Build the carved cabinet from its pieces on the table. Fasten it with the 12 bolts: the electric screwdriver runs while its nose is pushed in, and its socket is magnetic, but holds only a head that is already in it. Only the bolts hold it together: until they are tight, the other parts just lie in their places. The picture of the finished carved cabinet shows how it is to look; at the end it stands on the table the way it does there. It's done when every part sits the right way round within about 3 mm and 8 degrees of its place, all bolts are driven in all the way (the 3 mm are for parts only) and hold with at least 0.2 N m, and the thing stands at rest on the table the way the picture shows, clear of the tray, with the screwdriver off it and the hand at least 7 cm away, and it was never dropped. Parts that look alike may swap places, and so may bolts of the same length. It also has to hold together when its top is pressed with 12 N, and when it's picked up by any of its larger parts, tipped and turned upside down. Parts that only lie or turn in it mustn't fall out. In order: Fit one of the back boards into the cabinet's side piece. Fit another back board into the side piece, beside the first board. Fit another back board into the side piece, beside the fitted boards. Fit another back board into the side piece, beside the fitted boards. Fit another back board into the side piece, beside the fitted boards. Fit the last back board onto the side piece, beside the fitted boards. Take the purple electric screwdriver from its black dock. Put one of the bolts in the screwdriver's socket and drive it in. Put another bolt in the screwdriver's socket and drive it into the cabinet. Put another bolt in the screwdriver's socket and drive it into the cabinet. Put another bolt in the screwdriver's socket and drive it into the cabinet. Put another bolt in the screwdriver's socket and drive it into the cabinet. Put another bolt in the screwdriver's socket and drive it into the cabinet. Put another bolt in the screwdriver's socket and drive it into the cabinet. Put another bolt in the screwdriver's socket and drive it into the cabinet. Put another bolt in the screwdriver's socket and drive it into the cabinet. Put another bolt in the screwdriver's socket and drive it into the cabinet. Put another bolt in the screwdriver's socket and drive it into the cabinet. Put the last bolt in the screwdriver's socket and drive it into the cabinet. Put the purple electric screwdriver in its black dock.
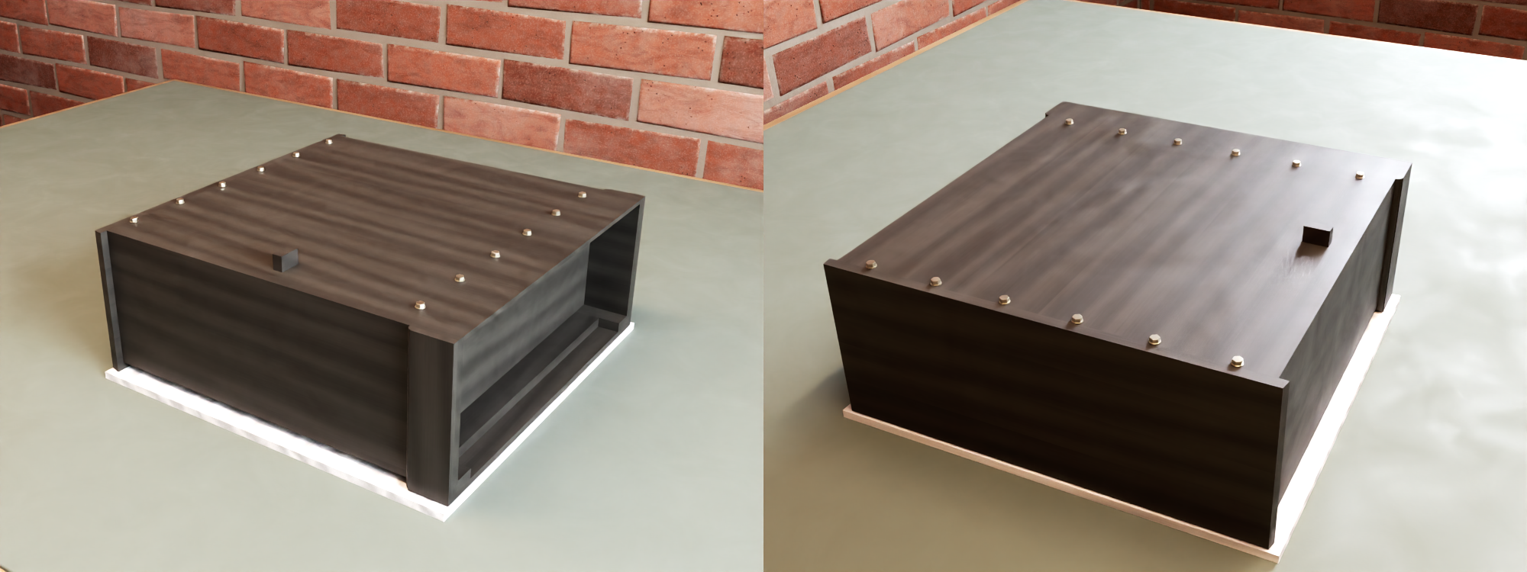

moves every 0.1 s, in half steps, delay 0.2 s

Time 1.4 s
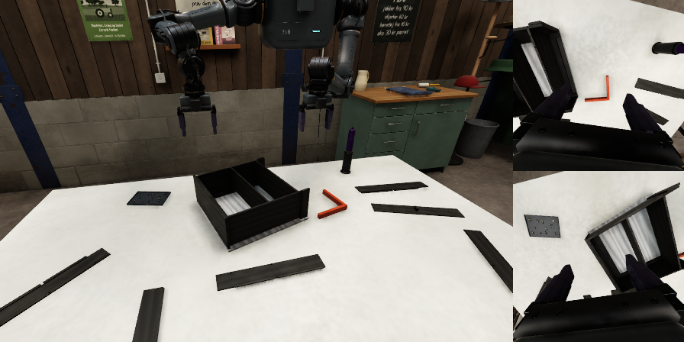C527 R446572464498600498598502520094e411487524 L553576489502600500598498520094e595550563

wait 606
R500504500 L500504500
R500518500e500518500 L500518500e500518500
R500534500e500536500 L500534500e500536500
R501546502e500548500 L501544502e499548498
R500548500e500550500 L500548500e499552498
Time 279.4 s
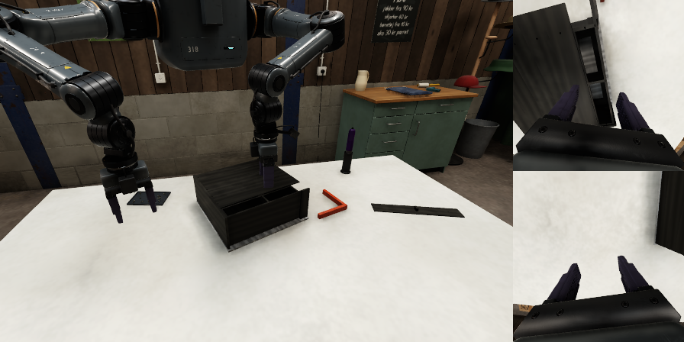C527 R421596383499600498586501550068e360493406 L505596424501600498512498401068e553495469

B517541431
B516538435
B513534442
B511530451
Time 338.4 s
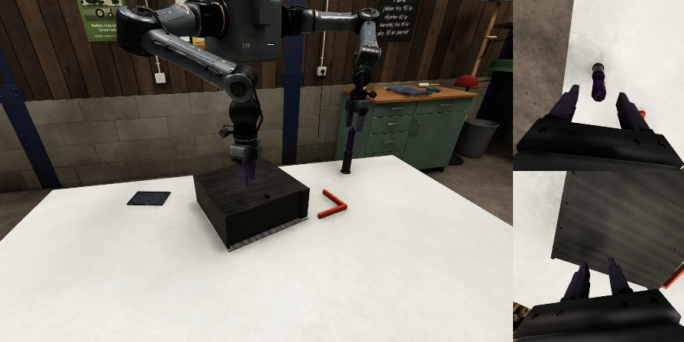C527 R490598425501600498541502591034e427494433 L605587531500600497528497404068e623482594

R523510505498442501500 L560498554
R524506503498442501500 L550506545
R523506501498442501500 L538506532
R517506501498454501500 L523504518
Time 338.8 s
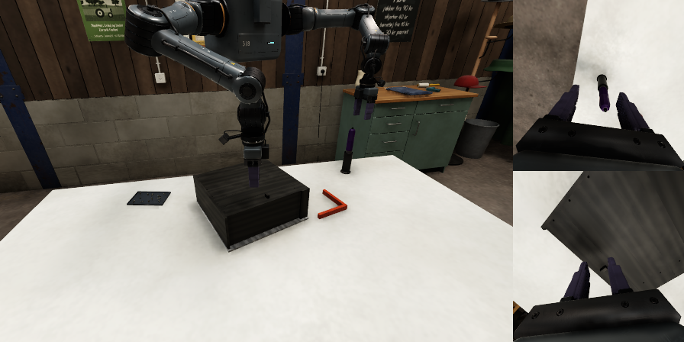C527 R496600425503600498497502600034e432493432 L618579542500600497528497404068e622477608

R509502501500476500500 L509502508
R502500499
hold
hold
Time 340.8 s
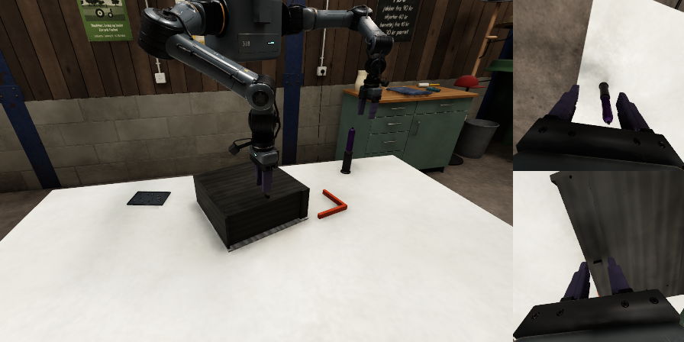C527 R504605426503600499455503589034e440495431 L623580547500600497528497404068e621478613

R506520500
R503516501
R500512500
R500510500
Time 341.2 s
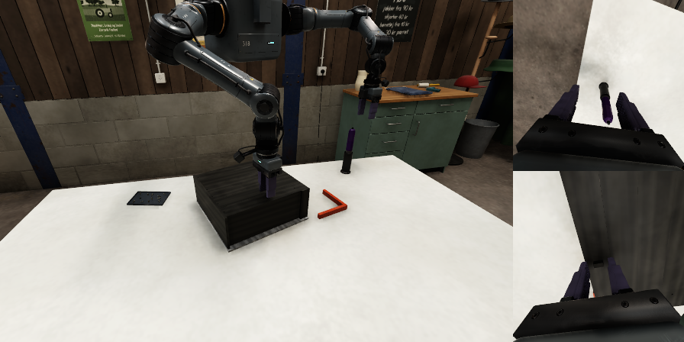C527 R506610426503600498450503586034e444498431 L623580547500600497528497404068e621478613

R500508500
R500508500
R500506500
R500504500
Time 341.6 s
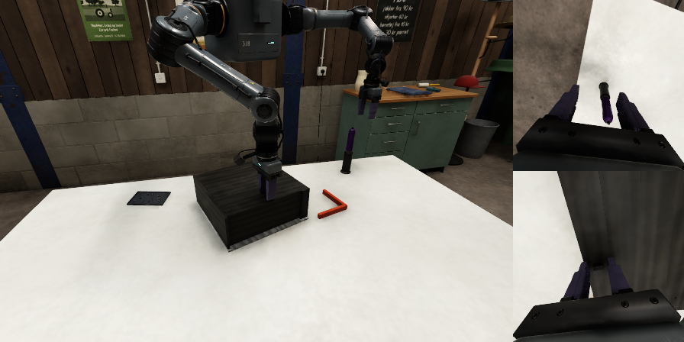C527 R506612426504600498450503586034e445499432 L623580547500600497528497404068e621478613

hold
hold
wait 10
R500500500500498500466
hold
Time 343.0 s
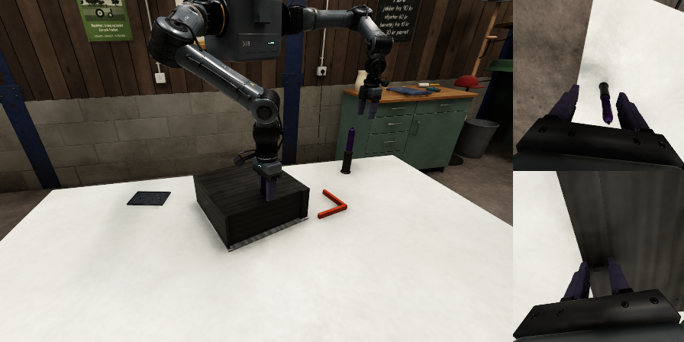C527 R506613426504600498450503586034e445500432 L623580547500600497528497404068e621478613

hold
hold
hold
hold
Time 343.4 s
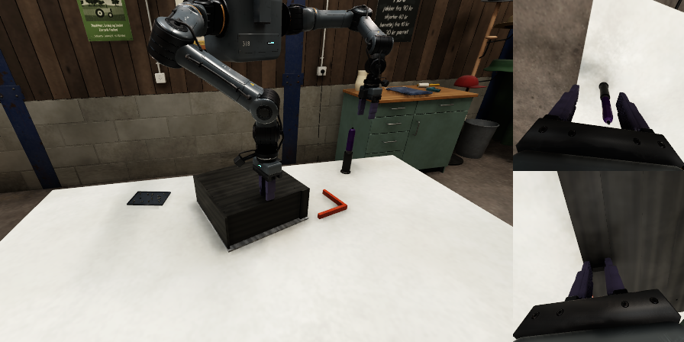C527 R506613426504600498449503586018e445500432 L623580547500600497528497404068e621478613

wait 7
R500492500
R500480500
R500472500
R500470500
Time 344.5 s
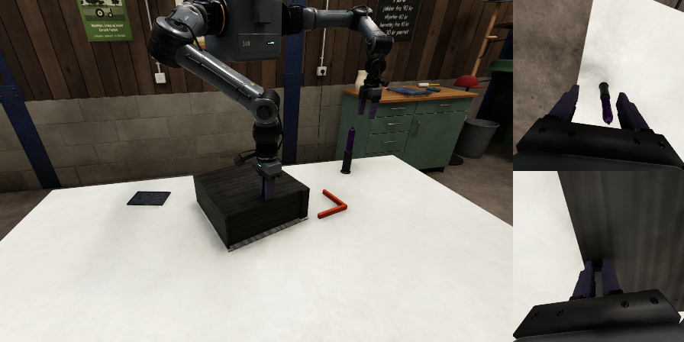C527 R506613426504600498449503586017e445500432 L623580547500600497528497404068e621478613

R502480499
hold
R500500500
hold
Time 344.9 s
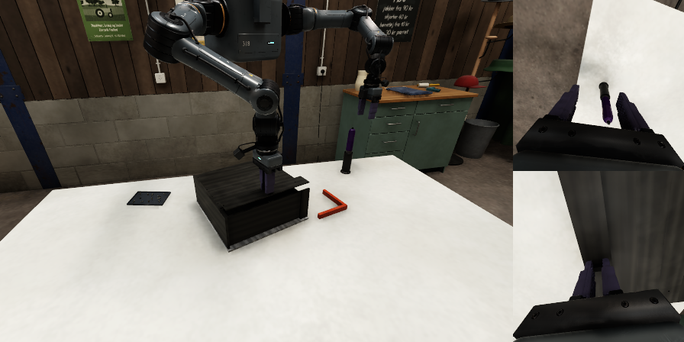C527 R506607426504600498449504586017e443497431 L623580547500600497528497404068e621478613

hold
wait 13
R502492499497500497500
R504484501492500494500
R504494499491500497500
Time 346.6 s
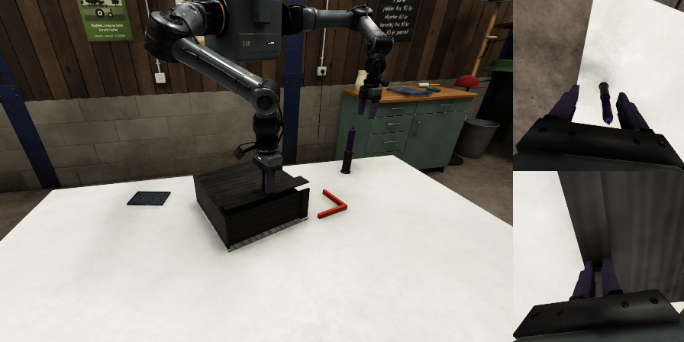C527 R506607426504600498449503586017e443497431 L623580547500600497528497404068e621478613

R504512499493500498500
R503518501
R500516500e504502501
R500512500
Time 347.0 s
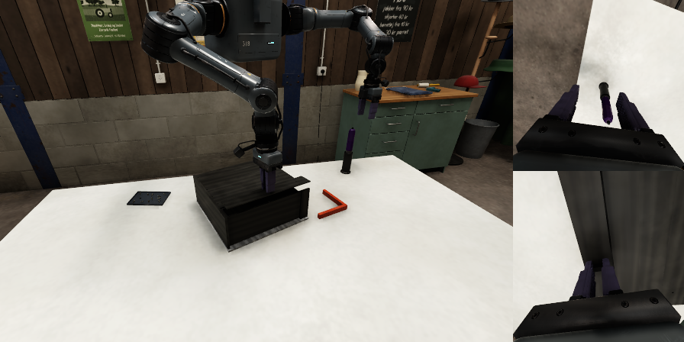C527 R507607426507599492449510585017e442497431 L623580547500600497528497404068e621478613

R502508499
R498508501
R498506501
hold
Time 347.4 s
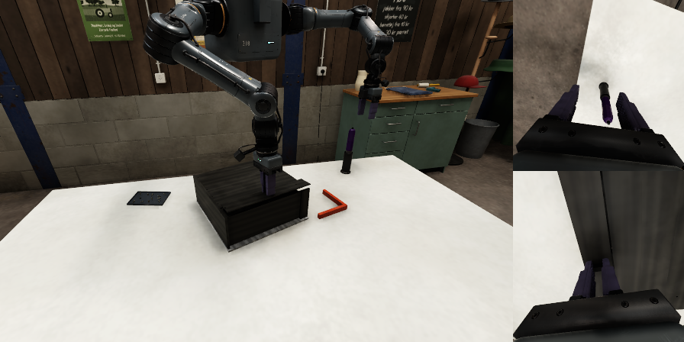C527 R507609426507599492449510585017e443498431 L623580547500600497528497404068e621478613

hold
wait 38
R499502498
R499506498499500498500
R500508500497500497500
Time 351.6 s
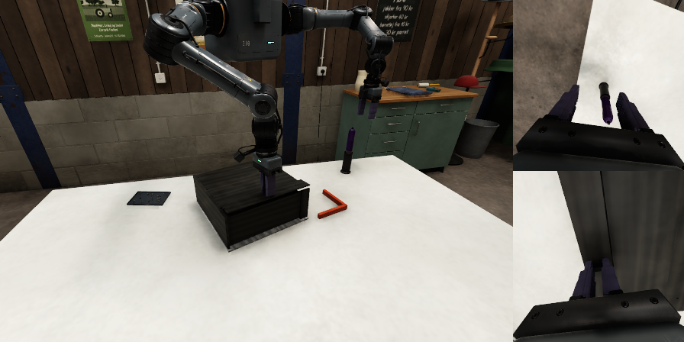C527 R507610426507599492449510585017e443498432 L623580547500600497528497404068e621478613

R500510500
R500508500500500500500
R500506500
R500504500
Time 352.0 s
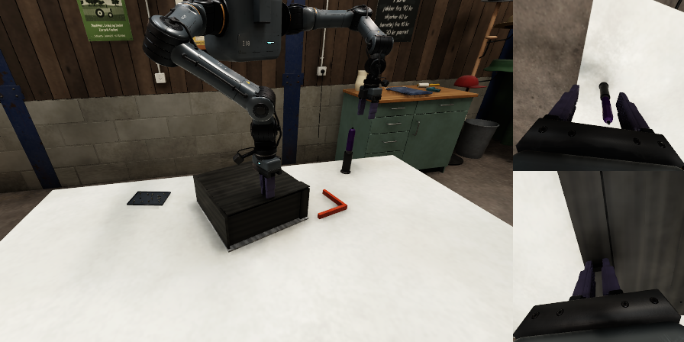C527 R507612426508599491449512585017e442499432 L623580547500600497528497404068e621478613

R498502501
R496500501
R494500502
R494500500
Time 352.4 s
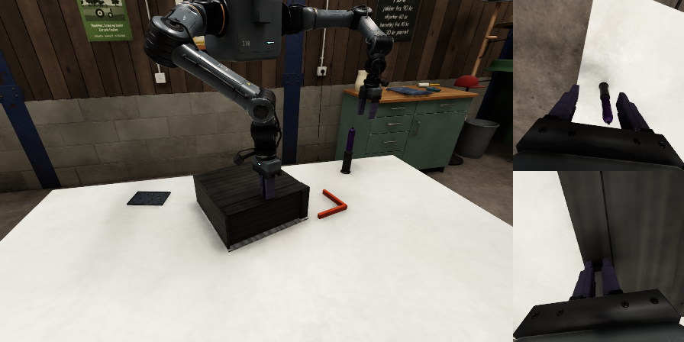C527 R507613426508599491449512585017e442500432 L623580547500600497528497404068e621478613

hold
R496502499
R496502499505500503500
R496502499508500504500
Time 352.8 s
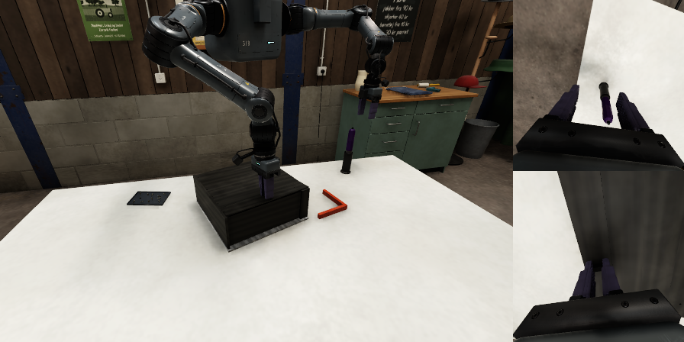C527 R506613426508599491449512585017e441499432 L623580547500600497528497404068e621478613

R497504499508500506500
R497504499508500506500
R499504498506500504500
R499504498
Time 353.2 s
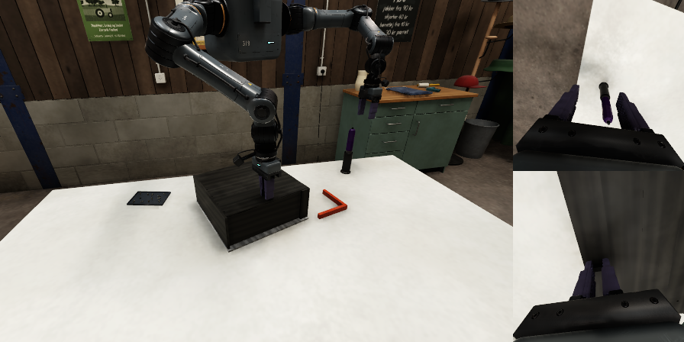C527 R506613426506600496449506586017e443500432 L623580547500600497528497404068e621478613

hold
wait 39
R500504500500500500515
R500502500500500500513
hold
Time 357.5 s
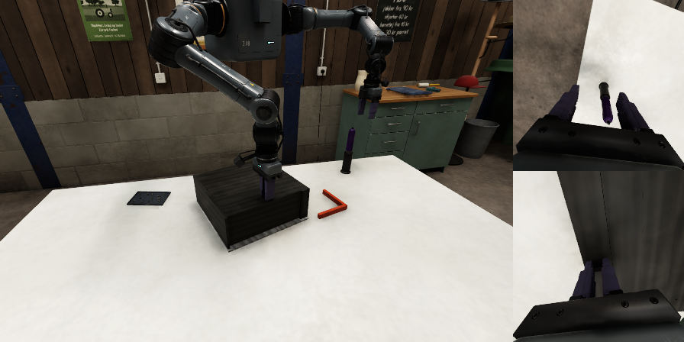C527 R506613426504600499449503586017e445500432 L623580547500600497528497404068e621478613

R500500500
hold
hold
R500500500
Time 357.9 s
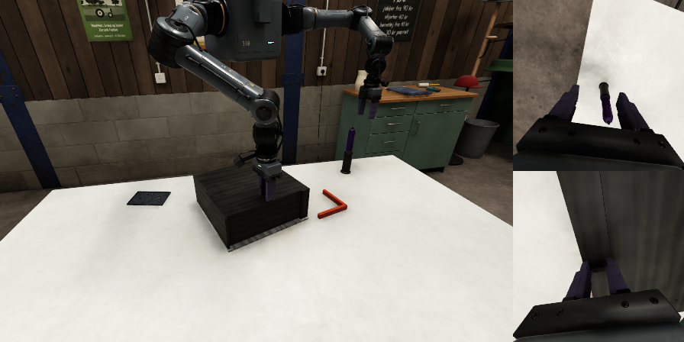C527 R506613426504600499449503586030e445500432 L623580547500600497528497404068e621478613

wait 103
R500496500500500500538
R496478499
R488460495
R467450488
R448450481501500502500
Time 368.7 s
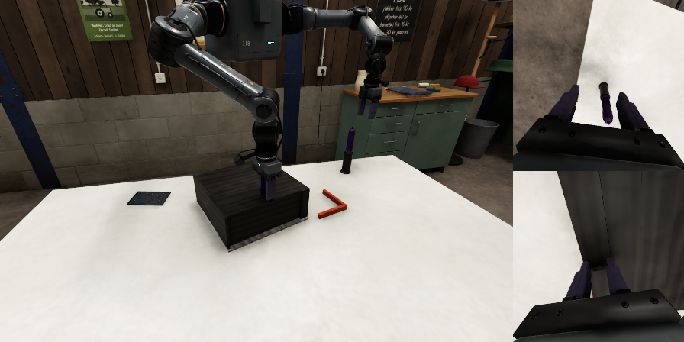C527 R506612426504600499449503586030e444499432 L623580547500600497528497404068e621478613

R441456479e446466501
R445464480503500501500
R457472484
R472482490
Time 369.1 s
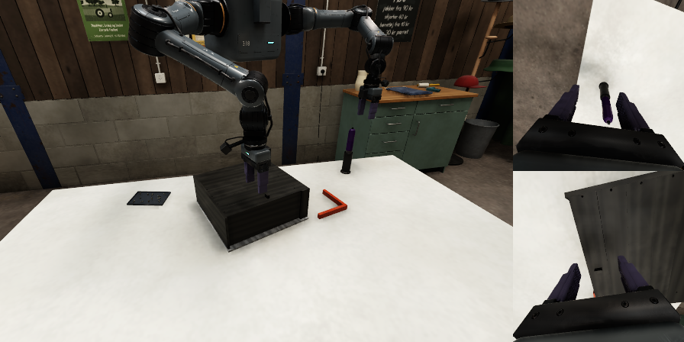C527 R496600422503600499449503586068e433492431 L623581547500600497528497404068e621478613

R486494496
hold
R500500500
hold
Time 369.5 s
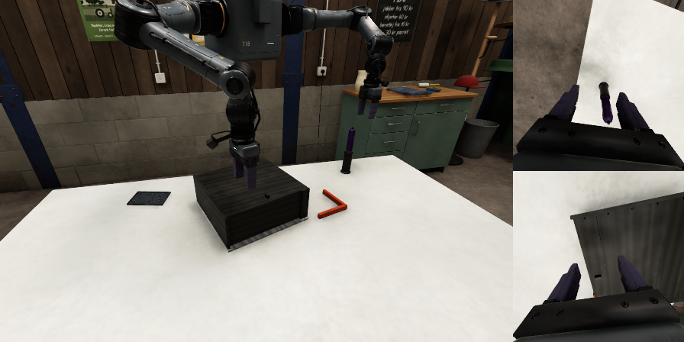C527 R489596420503600500449502586068e426489432 L623580547500600497528497404068e621478613

hold
R500492500e500488500 L500490500
R500476500e500472500 L500474500e499474498
R502460499e500460500 L502460499e499460498
R500452500e500452500 L500454500e499452498
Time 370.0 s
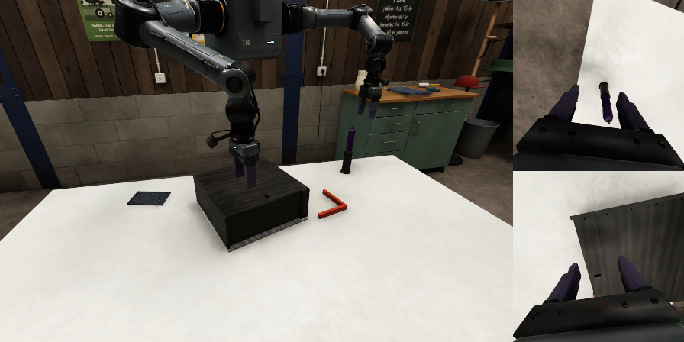C527 R489595420503600500449502586068e426488432 L623579547500600497528497404068e621477613

R500450500e500448500 L500452500e499450498
R500456500e500456500 L500456500e499456498
R500470500e500468500 L500468500
R498488501
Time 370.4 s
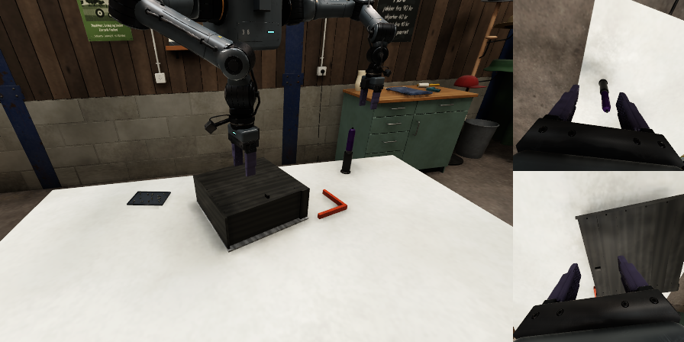C527 R489585420503600500449502586068e426478432 L623569547500600497528497404068e621467613

hold
R500498500
hold
L500498500
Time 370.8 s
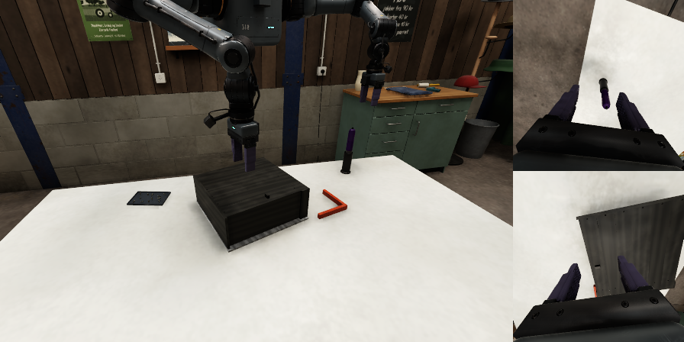C527 R489581420503600500449502586068e426474432 L623566547500600497528497404068e621463613

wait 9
L497500499500500500488
L486504488
L470510474
L452514457
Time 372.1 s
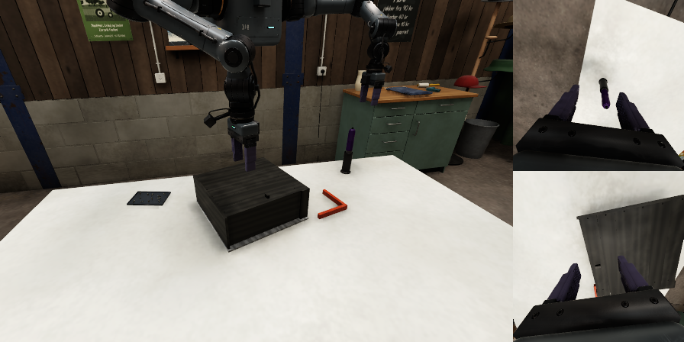C527 R489581420503600500449502586068e426474432 L623565547500600497528497404068e621463613

L441520448
L435534443
L439550448501500497500e501524418
L459574463
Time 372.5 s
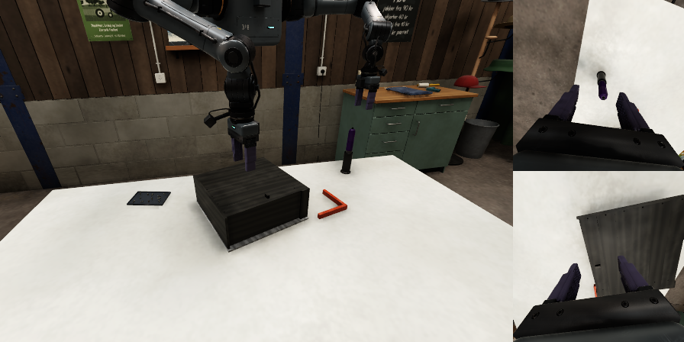C527 R489581420503600500449502586068e426474432 L615568540500600497528497404068e623465603

L479592481
L493600498
L501596502e488548477
L503578501498500501500
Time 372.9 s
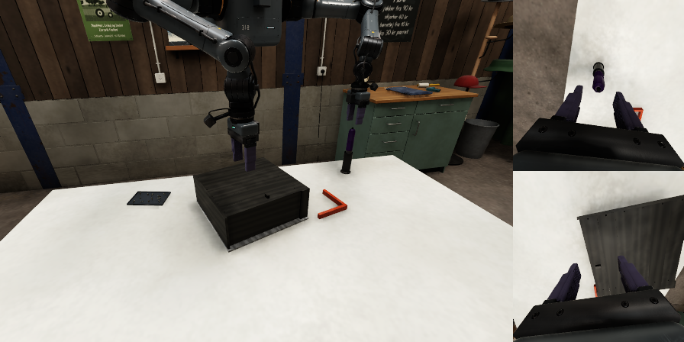C527 R489581420503600500449502586068e426474432 L604584530501600498528498404056e622474588

L502556499
L501538502
L501524502
L500516500
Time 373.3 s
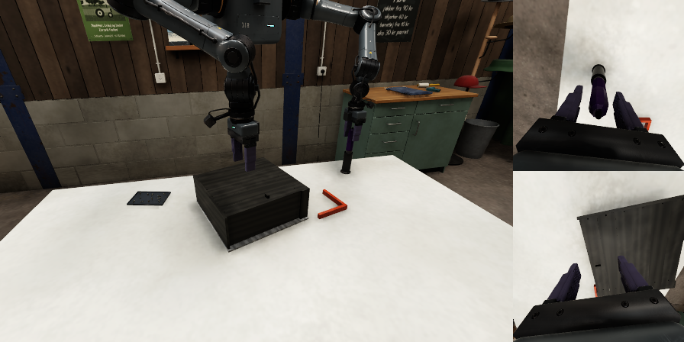C527 R489581420503600500449502586068e427473432 L604601530501600498528498404056e620483583

L500512500
L502510499
L500508500
L500506500
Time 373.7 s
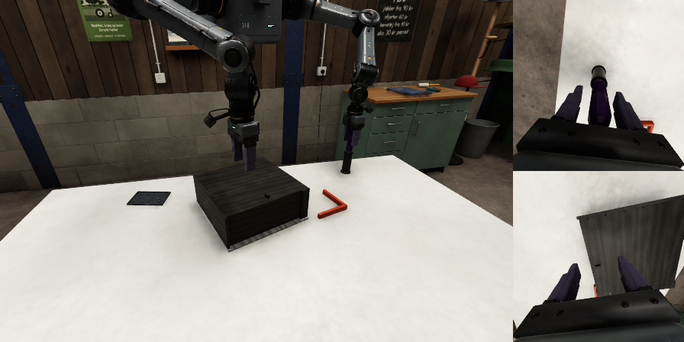C527 R489581420503600500449502586068e426473432 L604606530501600498528498404056e619486582

L500506500
hold
hold
hold
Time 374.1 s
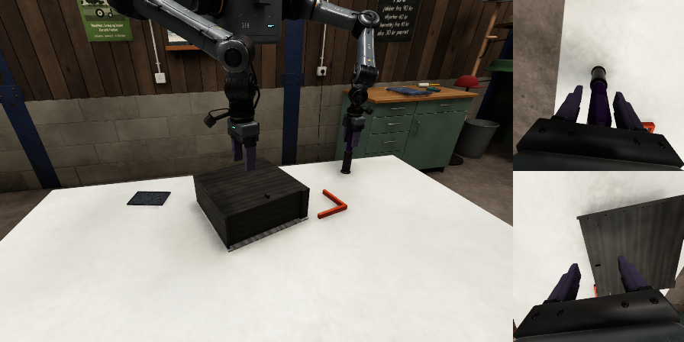C527 R489581420503600500449502586068e426473432 L604608530501600498528498404056e618487582

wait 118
R500500500500500500466 L500500500500500500512
R508510504 L500488500
R520524508 L500468500
R537542511 L503444501e512464511
R549558514497500499500 L501426502
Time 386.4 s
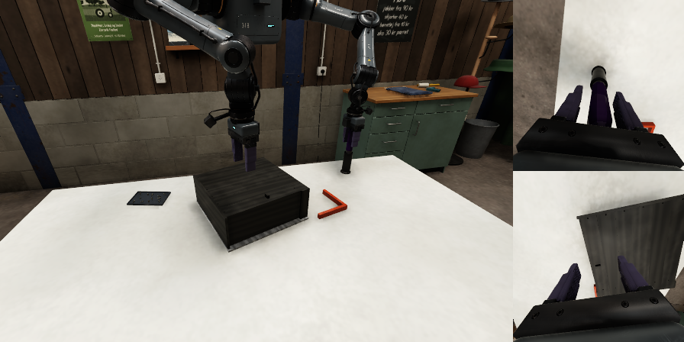C527 R489581420503600500449502586068e427474432 L604608530501600498528498404056e619486582

R540546514 L501438502
R518520509 L500474500
L497498499
hold
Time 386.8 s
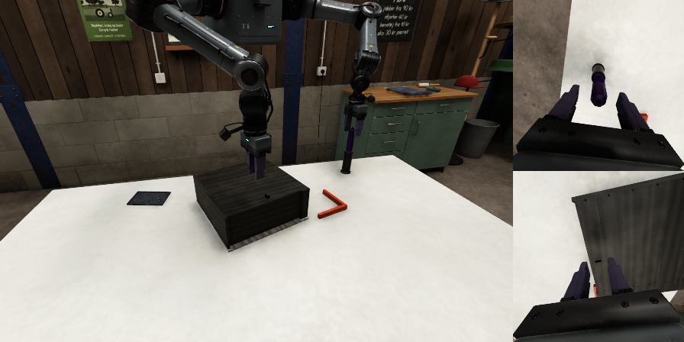C527 R498592423503600499449502586034e437480431 L604593530501600497528497404068e621478586

hold
hold
hold
hold
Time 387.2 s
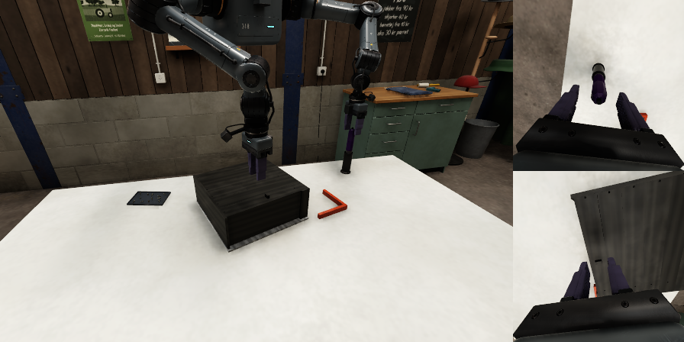C527 R498593423503600499449503586034e437480431 L604593530501600498528497404068e621478586

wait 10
R500502500 L501498502
R504510501 L509466508
R512522505 L521428519
R524540509 L543428536
R529556512 L561454552e505464568
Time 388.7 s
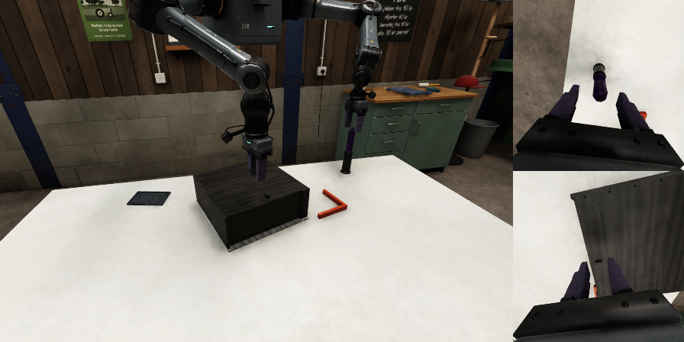C527 R499594423503600499449503586034e438481431 L605588531501600498528497404068e622476588

R526558510 L563482557
R520548508e532526508 L558500550
R511534503 L546508538
R507526502 L531508526
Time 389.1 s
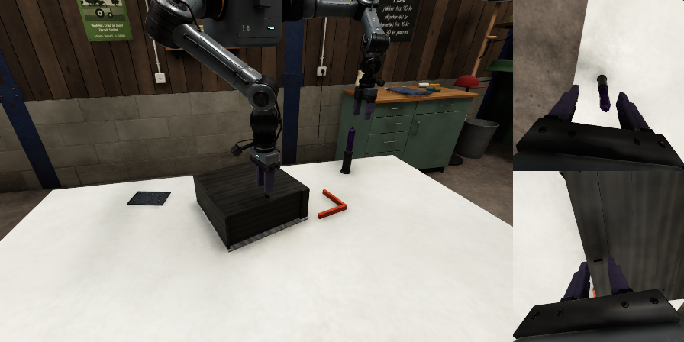C527 R505606426503600499449503586034e446488432 L617579542501600498528497404068e623469602

R501518502 L515504514
R500512500 L506500504
R499510498 L502500499
R499510498
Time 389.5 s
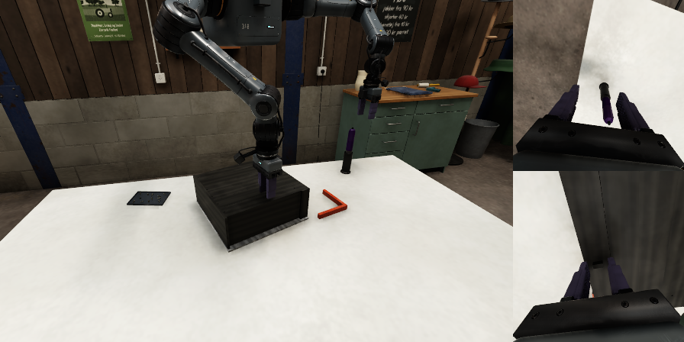C527 R506611426503600499449503586034e450492434 L623581547501600498528498404068e622468608

R500508500
R500506500499500498500
hold
hold
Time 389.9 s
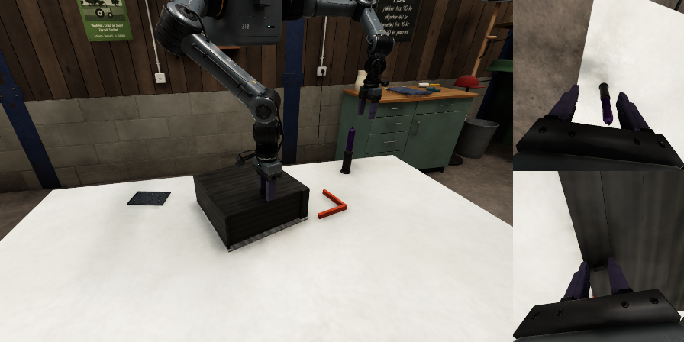C527 R506613426504600499449503586034e450493434 L623580547501600498528497404068e622468608

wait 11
R501500502500500500466
hold
R500500500
hold
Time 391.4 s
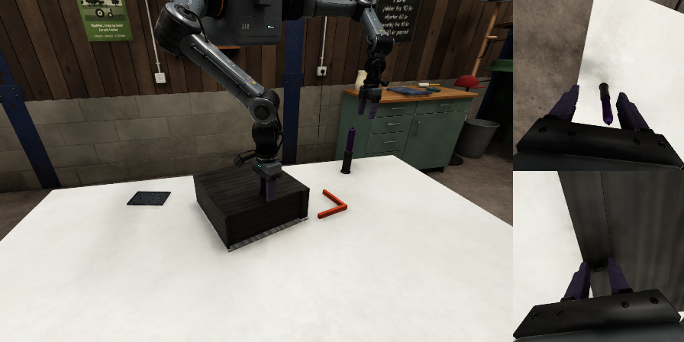C527 R506613426504600498449503586034e450493434 L623581547501600498528497404068e622468608

hold
hold
hold
hold
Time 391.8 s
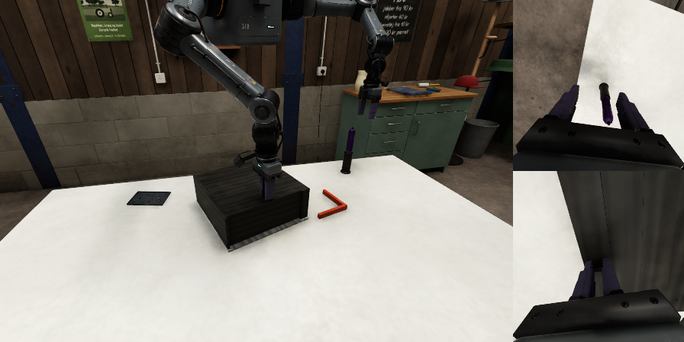C527 R506613426504600498449503586017e450493434 L623581547501600498528497404068e622468608

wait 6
R500492500
R500482500
R500474500
R500472500
R500480500
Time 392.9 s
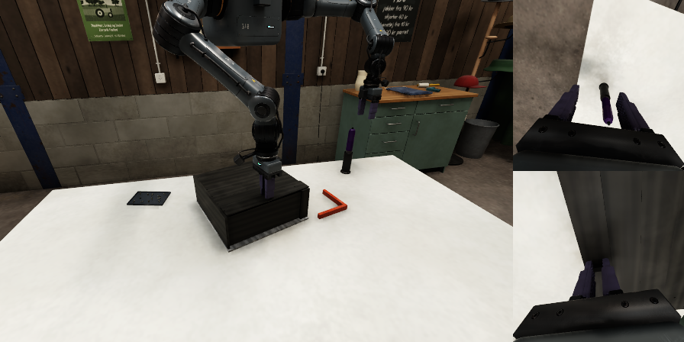C527 R506611426504600498449504586017e449492434 L623581547501600498528497404068e622468608

hold
R500498500
hold
hold
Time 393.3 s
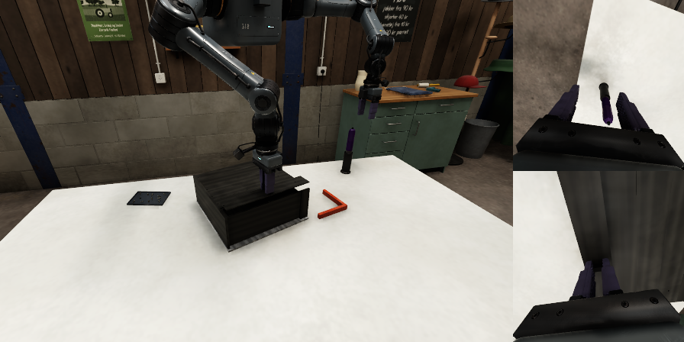C527 R506607426504600498449503586017e448490433 L623581547501600498528497404068e622468608

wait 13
R500494500496500499500
R503486501492500496500
R504492501492500494500
R502510499492500496500
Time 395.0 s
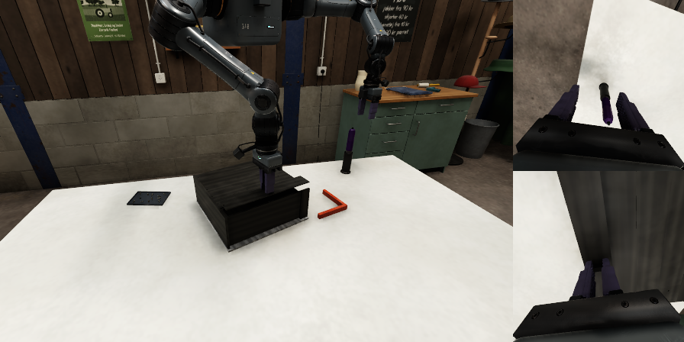C527 R506606426504600497449505586017e447489433 L623580547501600498528497404068e622468608

R502520499
R500516500
R502510499499500498500
R500510500
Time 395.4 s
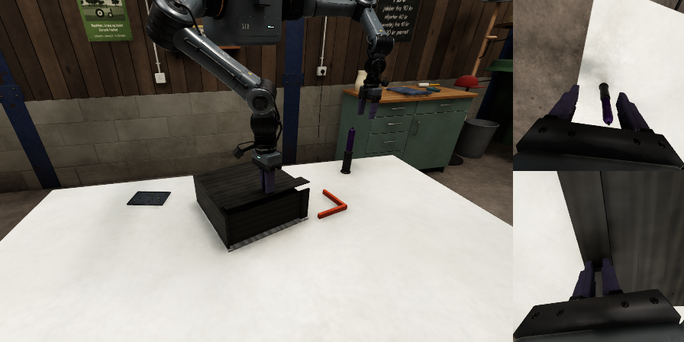C527 R506607426507599492449510585017e446490433 L623581547501600498528497404068e622468608

R498508501e506498500
R500506500
R501504497
hold
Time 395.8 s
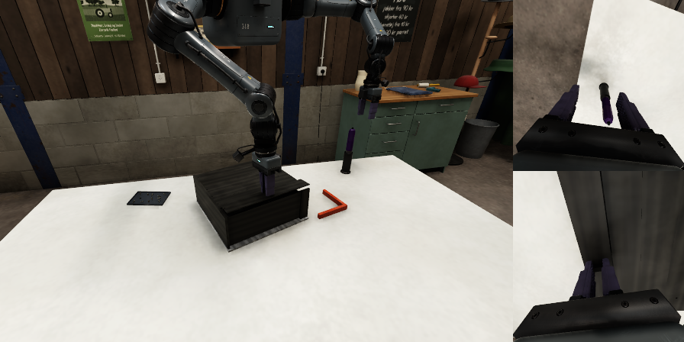C527 R506610426508599492449511585017e446491433 L623580547501600498528498404068e622468608

hold
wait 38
R500502500
R500506500499500498500
R501508502
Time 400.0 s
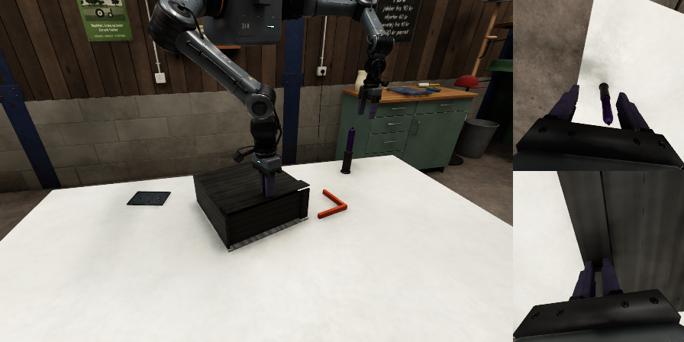C527 R507610426508599492449511585017e447491434 L623581547501600498528497404068e622468608

R500508500
hold
R500504500
R498502501
